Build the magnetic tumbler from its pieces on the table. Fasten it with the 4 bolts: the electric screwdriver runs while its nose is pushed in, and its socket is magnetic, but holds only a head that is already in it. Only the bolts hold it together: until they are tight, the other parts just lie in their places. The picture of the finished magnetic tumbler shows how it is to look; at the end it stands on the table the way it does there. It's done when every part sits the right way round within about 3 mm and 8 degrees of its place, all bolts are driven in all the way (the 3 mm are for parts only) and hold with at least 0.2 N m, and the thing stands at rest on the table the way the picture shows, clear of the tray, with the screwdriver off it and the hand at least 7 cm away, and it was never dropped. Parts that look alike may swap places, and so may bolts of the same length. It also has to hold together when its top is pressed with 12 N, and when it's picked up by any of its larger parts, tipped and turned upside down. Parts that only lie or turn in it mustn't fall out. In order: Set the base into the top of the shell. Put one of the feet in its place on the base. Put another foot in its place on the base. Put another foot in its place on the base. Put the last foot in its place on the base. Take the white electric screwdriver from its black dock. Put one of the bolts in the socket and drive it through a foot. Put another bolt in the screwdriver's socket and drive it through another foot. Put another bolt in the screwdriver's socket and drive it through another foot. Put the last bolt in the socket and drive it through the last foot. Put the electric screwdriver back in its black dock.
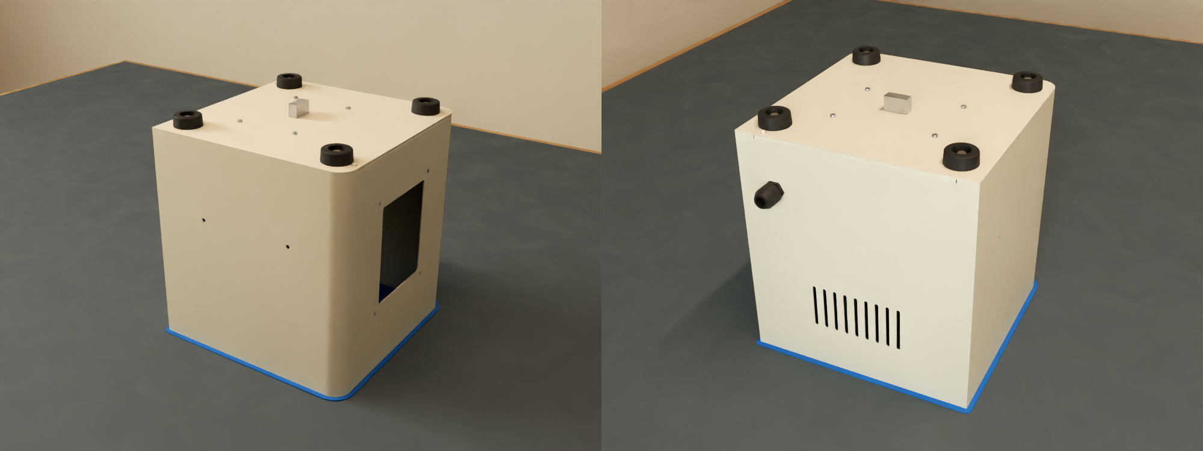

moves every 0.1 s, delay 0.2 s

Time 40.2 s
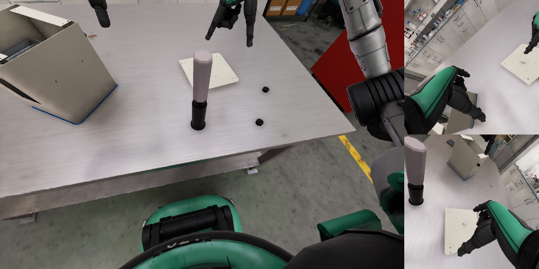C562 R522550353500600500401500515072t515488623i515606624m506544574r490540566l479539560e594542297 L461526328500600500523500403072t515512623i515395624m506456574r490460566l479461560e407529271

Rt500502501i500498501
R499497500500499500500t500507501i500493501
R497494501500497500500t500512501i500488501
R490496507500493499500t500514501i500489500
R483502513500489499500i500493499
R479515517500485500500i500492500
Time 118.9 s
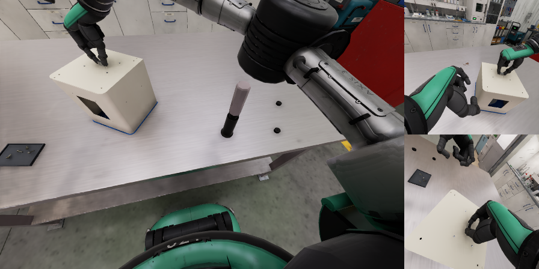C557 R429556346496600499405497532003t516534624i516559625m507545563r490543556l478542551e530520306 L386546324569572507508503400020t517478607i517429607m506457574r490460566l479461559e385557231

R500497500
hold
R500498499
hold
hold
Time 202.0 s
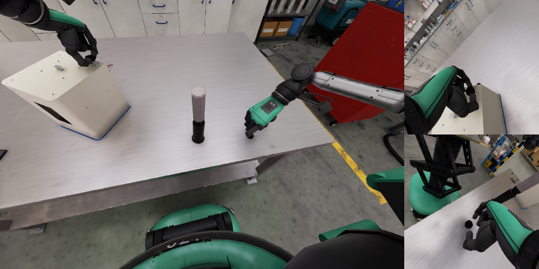C557 R555603320500600500416500445021t517522606i517572608m506544574r490541566l478539559e621535272 L422559349500600500506500400009t517470606i518438608m507455565r490458558l479459553e387535251

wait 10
Lt500499499
hold
hold
hold
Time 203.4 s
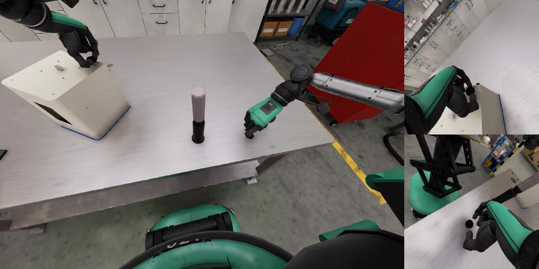C557 R555603320500600499416500445021t517522606i517572608m506544574r490541566l478539559e621536272 L422559349500600500506500400009t517471606i518438608m507455565r490458558l479459553e387535251

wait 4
Li501504498
Lm500500501
L501500499i501503498r500500501
L501501499m500501502l500500501
Lt500500499
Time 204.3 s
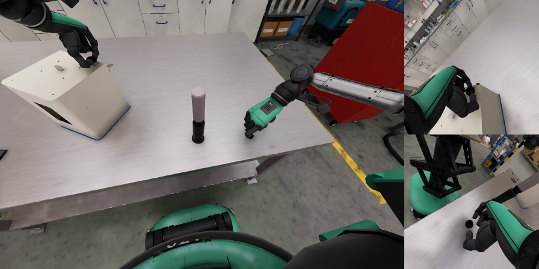C557 R555603320500600499416500445021t517522606i517572608m506544574r490541566l478539559e621536272 L422559348500600500506500400009t517471606i518438608m507456566r490458559l479459553e387535251

L500502500i500503499r500500501
L500503500m500500501l501501501
L500503500t500499500
L500503500m500500501r500500501
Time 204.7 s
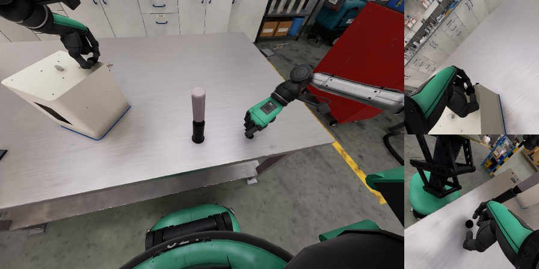C557 R555603320500600499416500445021t517522606i517572608m506544574r490541566l478539559e621536272 L422561348500600500506500400009t517471606i518438608m507456567r490458560l479460554e387536251

hold
L501501499m500500501
L501501500
L500502500l500500501
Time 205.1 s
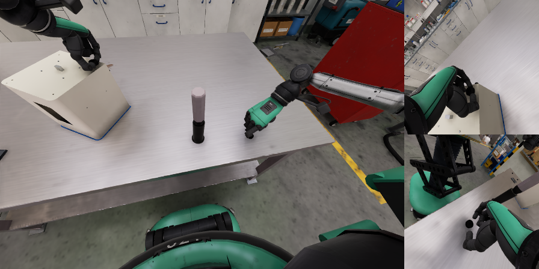C557 R555603320500600499416500445021t517522606i517572608m506544574r490541566l478539559e621536272 L423561348500600500506500400009t517471607i518438608m507456568r490458561l479460555e387536251

L500502500
L500500500
hold
hold
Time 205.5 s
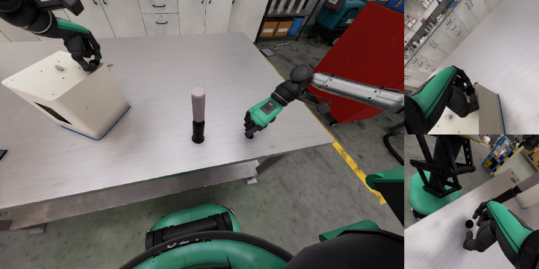C557 R555603320500600500416500445021t517522606i517572608m506544574r490541566l478539559e621536272 L423562349500600500506500400009t517471607i518438607m507456569r490458561l479460556e387536251

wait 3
Li500502499
L500500499t500500499i500501500
Lt500501500i500499500
Li500499500
Lt500502500i500498500
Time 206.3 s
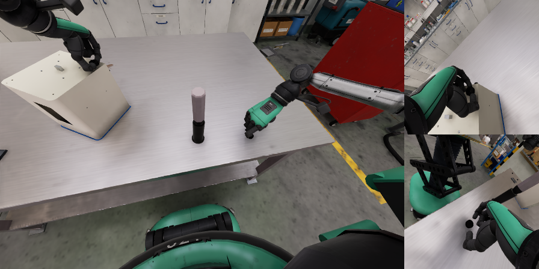C557 R555603320500600499416500445021t517522606i517572608m506544574r490541566l478539559e621536272 L423562348500600500506500400010t517472606i518438608m507456569r490458561l479460556e387536251

Lt500503500i500497500
Lt499506500i499493500
Li498490500m500500503r500500502l500500502
Lt500502500m500500504
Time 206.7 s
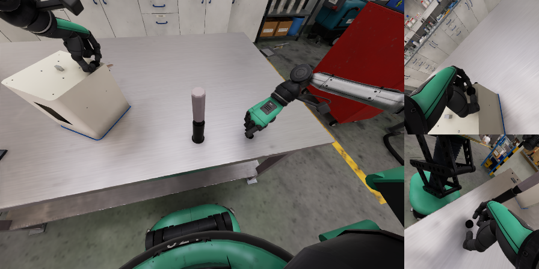C557 R555603320500600499416500445021t517522606i517572608m506544574r490541566l478539559e621536272 L423562348500600500506500400017t517477607i517432607m507456569r490458561l479460556e387536251

L500499500i500497500m500500504r500500502l500501502
Li500501500r500500502l500500502
Lm500500502
Ll500500501
Lr500501502
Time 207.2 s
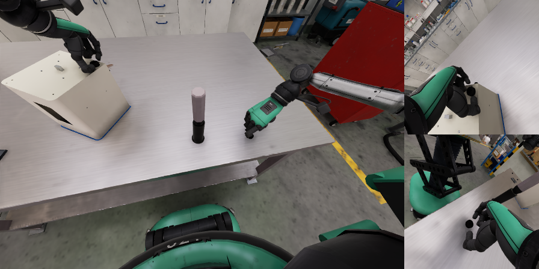C557 R555603320500600499416500445021t517522606i517572608m506544574r490541566l478539559e621536272 L423562348500600500506500400020t517478607i517428607m507457574r490459565l479461559e387536251

hold
L500498500r500501501
L500496500
L500494499
L500493499
L501492497
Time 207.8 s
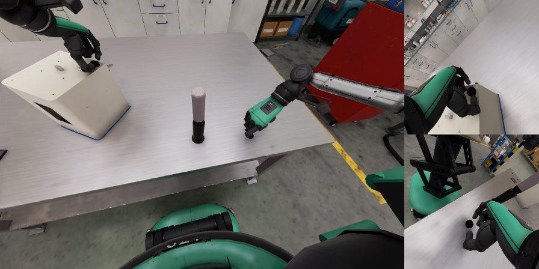C557 R555603320500600499416500445021t517522606i517572608m506544574r490541566l478539559e621536272 L423561349500600500506500400020t517477607i517428607m507456574r490460566l479461559e387536251

L502492495
L502493495
L501494496
hold
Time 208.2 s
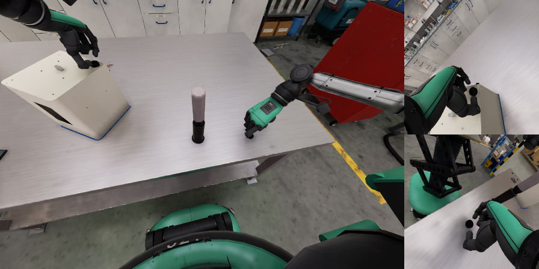C557 R555603320500600499416500445021t517522606i517572608m506544574r490541566l478539559e621536272 L423558347500600500506500400020t517477607i517428607m507456574r490460566l479461559e387535251

hold
L500499500
hold
hold
hold
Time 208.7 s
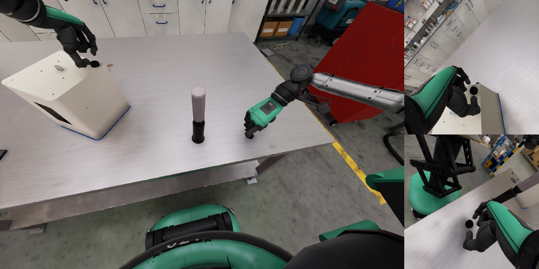C557 R555603320500600499416500445021t517522606i517572608m506544574r490541566l478539559e621536272 L423556346500600500506500400020t517477607i517428607m507456574r490460566l479461559e386535251

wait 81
R498501499
R496503498
R495507497
R495509496
R496508497
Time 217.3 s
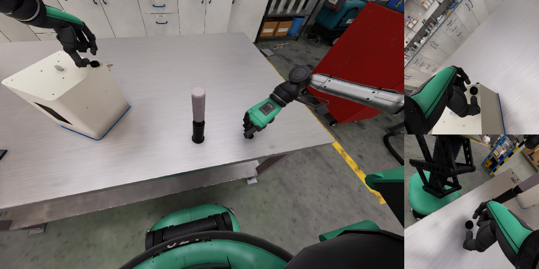C557 R554605319500600500416500445021t517522606i517572608m506544574r490541566l478539559e621536273 L423556346500600500506500400020t517477607i517428607m507456574r490460566l479461559e386534251

R498506499
hold
hold
hold
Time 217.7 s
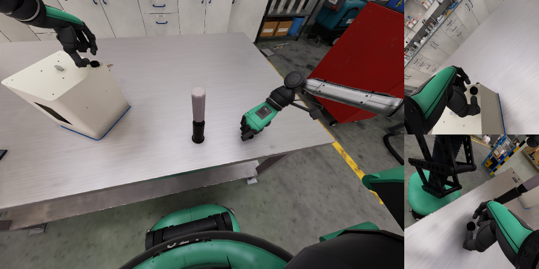C557 R553608318500600499416500445021t517522606i517572608m506544574r490541566l478539559e621537273 L423556346500600500506500400020t517477607i517428607m507456574r490460566l479461559e386535251

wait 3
R500501500
R500502500
R500503500
R500504500
R500504500
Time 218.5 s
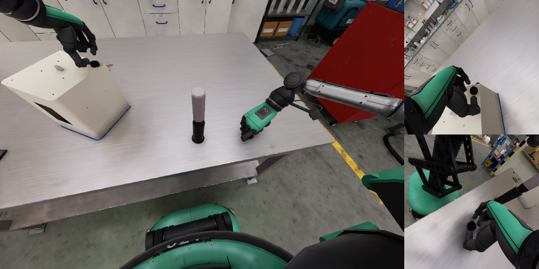C557 R553609319500600499416500445021t517522606i517572608m506544574r490541566l478539559e620537273 L423556346500600500506500400020t517477607i517428607m507456574r490460566l479461559e386535251

R500503500
R500499500
hold
hold
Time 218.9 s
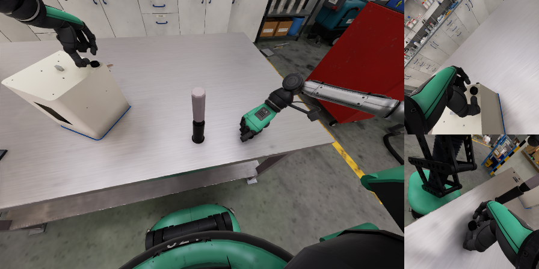C557 R552610319500600499416500445021t517522606i517572607m506544574r490541566l478539559e620538274 L423556346500600500506500400020t517477607i517428607m507456574r490460566l479461559e386535251

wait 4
Rt500501500i500498499
Rt501505500i501495499
Ri501495500
Ri500495500
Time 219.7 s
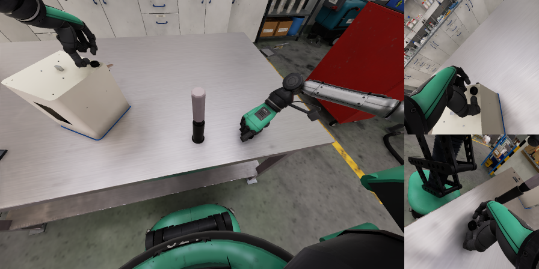C557 R552609319500600499416500445020t517522606i517571608m506544574r490541566l478539559e620538274 L423556346500600500506500400020t517477607i517428607m507456574r490460566l479461559e386535251

Rt500502500i500495500
Ri501495500
Rt500502500i501495500
Rt500501500i500499500
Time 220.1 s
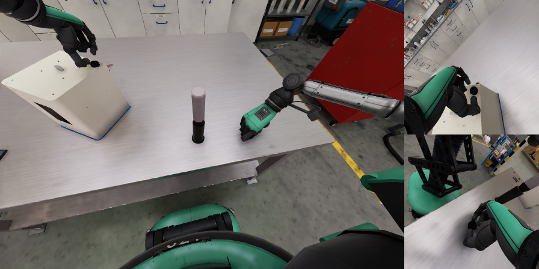C557 R552609319500600499416500445012t517527606i518564608m506544574r490541566l479539559e620538274 L423556346500600500506500400020t517477607i517428607m507456574r490460566l479461559e386535251

Rt500501499i500499499m500500499r500500499
Rt500502498i500498498m500500497r500500497l501501498
Rt500503499i500496499
Rm500500497r500500497l501500497
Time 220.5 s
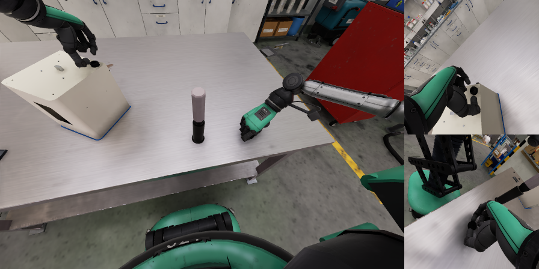C557 R552609319500600499416500445011t517528606i518563608m506544574r490541565l479539559e620538274 L423556346500600500506500400020t517477607i517428607m507456574r490460566l479461559e386535251

Rm500500497r500500497l500500498
Ri501496498m500500497l500500498
Rm500500497r500500497l500500498
Rm500500497l500501498
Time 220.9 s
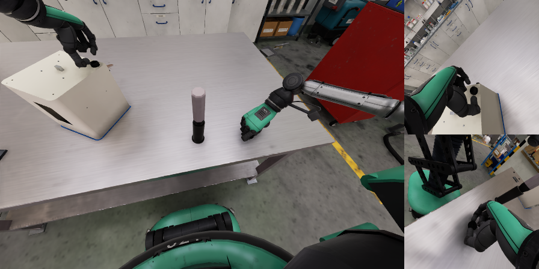C557 R552609319500600499416500445009t518529606i518563608m507544569r490541561l479540556e620538274 L423556346500600500506500400020t517477607i517428607m507456574r490460566l479461559e386535251

Rr500501498
Rm500501498l500501499
Rr500501499
hold
hold
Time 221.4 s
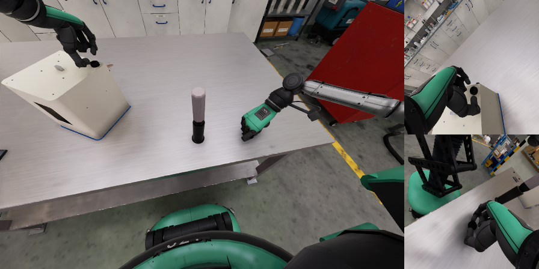C557 R552609319500600499416500445010t518529606i518563608m507545565r490542558l479541553e620538274 L423556346500600500506500400020t517477607i517428607m507456574r490460566l479461559e386535251

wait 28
R500499500 L500498500
R500496500 L501495499
R498490500498502501500 L502491498498498498500
R495484501496505502500 L505486496496496495500
R492478503493508503500 L509481494494494491500
R489471505491510504500 L514477492492492488500
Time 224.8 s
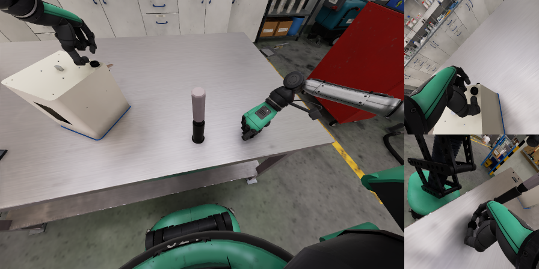C557 R552606319499600498415498447010t518529606i518563608m507545565r490542558l479541553e620537273 L424554346502600498508498400020t517477607i517428607m507456574r490460566l479461559e387533252

R485467506488513506500 L517475491490490485500
R482466507486516507500 L519475490488489483500
R480466508485518507500 L522475490487488482500
R480467509484518507500 L523476491486487481500
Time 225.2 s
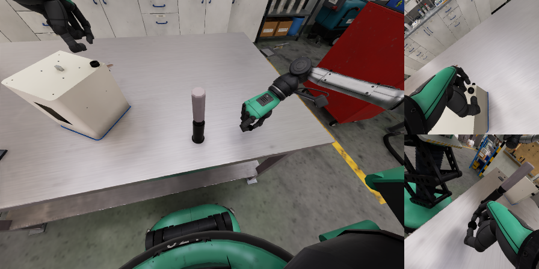C557 R545592321489598481407483467010t518529606i518563608m507545565r490542558l479541553e620537275 L432542341526595486520480404020t517477607i517428607m507456574r490460566l479461559e390530257

R481468510484518508500 L524478492486487481500
R481467510484518508500 L526480492486487481500
R482466510484518508500 L527482493486487481500e507497508
R482466510484518508500e501495500 L528484494487487481500
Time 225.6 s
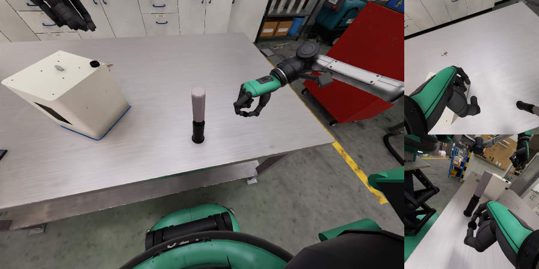C557 R536577324471589464405469499010t518529606i518563608m507545565r490542558l479541553e619537277 L444532338556580476529454416020t517477607i517428607m507456574r490460566l479461559e395528262

R482468511484519507500 L530486496487487481500
R481468513484519507500 L531486498486487480500
R482469514484518508500 L532488500486487480500
R483468514485518508500 L534491502487487481500
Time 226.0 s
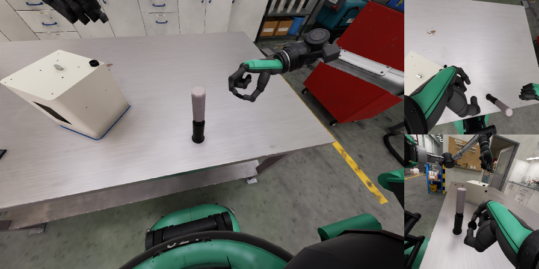C557 R528564328454576455411464529010t518529606i518563608m507545565r490542558l479541553e619535277 L456525336577558476528434430020t517477607i517428607m507456574r490460566l479461559e398529265

R484468514485519508500 L534494504487487481500
R485468515485519508500 L534498506486487481500
R487468516484519508500 L534500508487487480500
R489467516484518508500 L534502511487486480500
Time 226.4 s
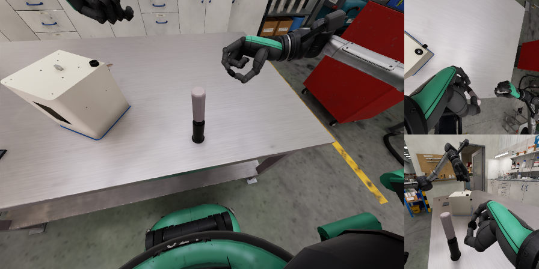C557 R519548335431557455430466563010t518529606i518563608m507545565r490542558l479541553e619534276 L474521338596525486516413453020t517477607i517428607m507456574r490460566l479461559e401534268

R490467517484518508500 L534504512487486481500
R491468519485519507500 L533505512487487481500
R492470519486517507500 L532506513488488482500e510518502
R493472519487515506500 L530507514489488484500
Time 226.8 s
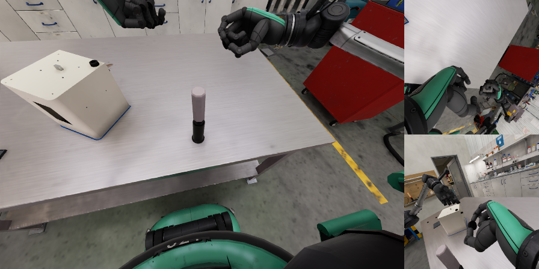C557 R513533343415539465454478586010t518529606i518563608m507545565r490542558l479541553e620532276 L489521344600495503497404473020t517477607i517428607m507456574r490460566l479461559e406543270

R493476518489512505500 L527506513491490486500
R493481516492510504500 L522505511493493490500
R494488512495507503500 L516502508496496494500
R495495505 L510500504498497497500
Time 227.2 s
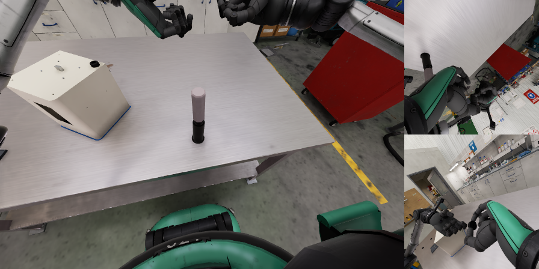C557 R510523352407527476472490596010t518529606i518563608m507545565r490542558l479541553e618529279 L500523351595477519480403484020t517477607i517428607m507456574r490460566l479461559e411549272

R496499501499501500500 L505500501
R496501500 L503499499
hold
R499500500
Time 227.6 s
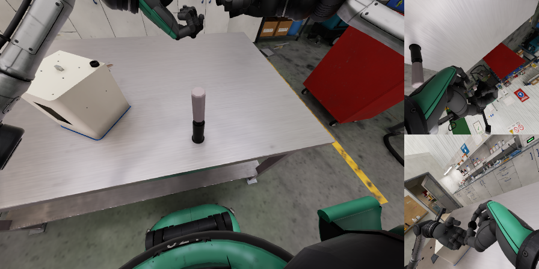C557 R508521353406526478475492596010t518529606i518563608m507545565r490542558l479541553e617529280 L503523352594474522477404486020t517477607i517428607m507456574r490460566l479461559e412549273

L500500500
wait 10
Rt500501499
hold
hold
hold
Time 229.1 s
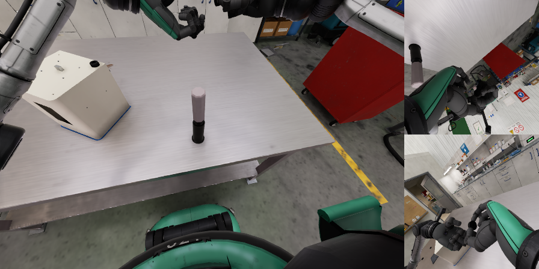C557 R508522353406526478475492597010t518529606i518563608m507545565r490542558l479541553e617529280 L503523352594475522477404486020t517477607i517428607m507456574r490460566l479461559e412549273

hold
L501499500
L503499501
L506498501
L512497502
L516497503
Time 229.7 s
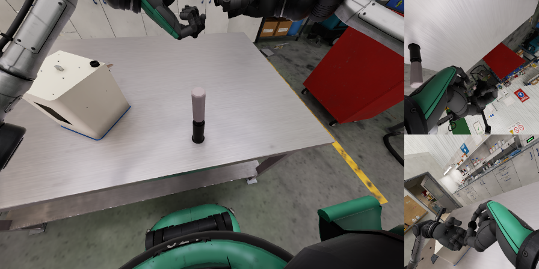C557 R508522353406526478475492597010t518529606i518563608m507545565r490542558l479541553e617529280 L504523352594475522477404486020t517477607i517428607m507456574r490460566l479461559e413549273

L517497503
L514496503
L509496502
L504498501
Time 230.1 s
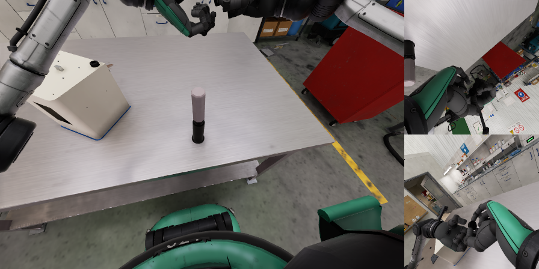C557 R508522353406526478475492597010t518529606i518563608m507545565r490542558l479541553e617529280 L511521354594475522477404486020t517477607i517428607m507456574r490460566l479461559e418547276

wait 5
Lt500499500
Lt500495500i500505501
hold
Li500505500
